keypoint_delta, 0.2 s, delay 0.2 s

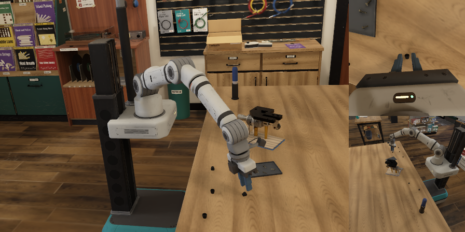R 206 712 1057, 18 98 7, 39 -1 -92, 24. Base. Camera 758, -3 38 93, 100 7 0

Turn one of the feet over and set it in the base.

R510507505476504494480504486 B500500500
